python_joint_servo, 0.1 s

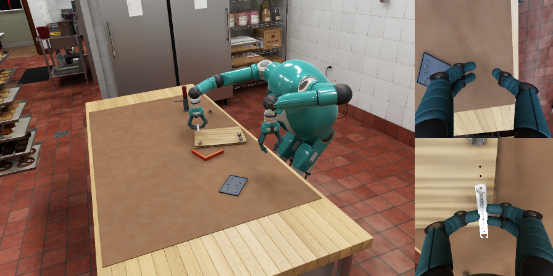R joints 96 45 -58 74 78 -95 63, 606 -149 817, 0 0 -100, 96 -27 0, 8, tips 0 -14 129, 12 11 130, -12 11 130. L joints 71 107 -46 118 -77 82 -161, 410 399 893, 0 0 -100, -96 27 0, 29, tips 0 24 145, 12 -22 146, -12 -23 146. Torso joints 389. Base. Camera 1119 1621 1669, -27 -85 -45, -94 34 -7
right.servo_j([1.674, 0.794, -1.017, 1.296, 1.360, -1.656, 1.102])
right.gripper.move(0.008)
right.move_thumb(0.000, -0.014, 0.129)
right.move_index(0.012, 0.011, 0.130)
right.move_middle(-0.012, 0.011, 0.130)
left.servo_j([1.242, 1.872, -0.798, 2.062, -1.342, 1.424, -2.812])
left.gripper.move(0.029)
left.move_thumb(0.000, 0.024, 0.145)
left.move_index(0.012, -0.022, 0.146)
left.move_middle(-0.012, -0.023, 0.146)
torso.move(0.389)
base.move(0.000, 0.000, 0.000)

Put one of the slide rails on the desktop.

right.servo_j([1.672, 0.794, -1.017, 1.296, 1.359, -1.654, 1.101])
right.gripper.move(0.000)
right.move_thumb(0.000, -0.012, 0.128)
right.move_index(0.012, 0.009, 0.129)
right.move_middle(-0.012, 0.009, 0.129)
left.servo_j([1.242, 1.872, -0.798, 2.061, -1.340, 1.424, -2.813])
left.move_index(0.012, -0.023, 0.146)
